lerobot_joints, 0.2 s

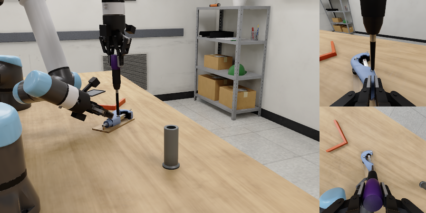R joints 35 9 95 104 90 5, 427 6 1006, 0 0 -100, 50 -87 0, 34. L joints 61 34 121 170 147 72, 380 -10 818, 80 29 -53, 34 -94 0, 6. Camera 148 -1066 1163, 37 89 -29, 92 -38 0
{"right_j1.pos": 35.5, "right_j2.pos": 9.0, "right_j3.pos": 95.4, "right_j4.pos": 104.4, "right_j5.pos": 90.1, "right_j6.pos": 5.5, "right_grip.pos": 40, "left_j1.pos": 60.6, "left_j2.pos": 34.0, "left_j3.pos": 121.1, "left_j4.pos": 169.7, "left_j5.pos": 147.0, "left_j6.pos": 72.5, "left_grip.pos": 7}

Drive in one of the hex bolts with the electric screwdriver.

{"right_j1.pos": 35.5, "right_j2.pos": 9.0, "right_j3.pos": 95.4, "right_j4.pos": 104.4, "right_j5.pos": 90.1, "right_j6.pos": 5.5, "right_grip.pos": 0, "left_j1.pos": 60.4, "left_j2.pos": 34.2, "left_j3.pos": 121.2, "left_j4.pos": 170.0, "left_j5.pos": 146.7, "left_j6.pos": 72.2, "left_grip.pos": 9}
